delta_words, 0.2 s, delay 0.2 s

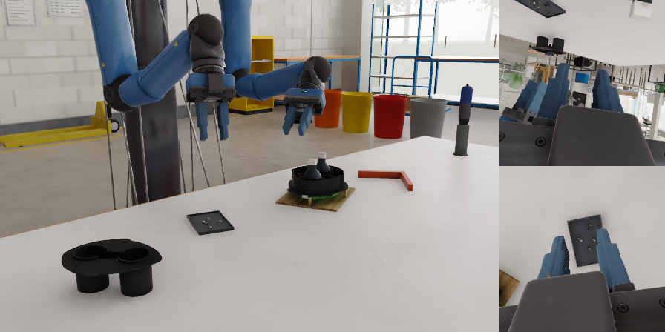R -76 183 964, 7 92 -39, -94 -6 -32, 32. L 107 206 1148, -34 58 -74, 91 0 -42, 28. Base. Camera 389, 0 25 97, 100 1 0

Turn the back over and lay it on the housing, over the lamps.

R right 0 tipaway 0 L right 0 tipaway 0 B499421499
